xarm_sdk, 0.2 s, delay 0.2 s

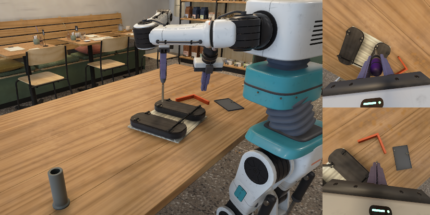R 438 17 128, 33 -19 -93, -51 -86 0, 2. L 520 205 204, 0 1 -100, 87 -50 0, 32. Base. Camera -483 880 565, 76 -51 -40, -55 -83 0
right.set_servo_cartesian([437.7, 17.3, 127.9, -179.9, -22.2, -30.7])
right.set_gripper_position(11)
left.set_servo_cartesian([520.5, 205.0, 204.3, -179.9, -0.6, 60.3])
left.set_gripper_position(212)
base.move(0.0, 0.0, 0.0)

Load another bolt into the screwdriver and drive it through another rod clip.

right.set_servo_cartesian([438.4, 52.2, 124.1, -180.0, -34.3, -1.8])
right.set_gripper_position(3)
left.set_servo_cartesian([520.5, 204.8, 205.6, -179.9, -0.6, 60.3])
left.set_gripper_position(0)
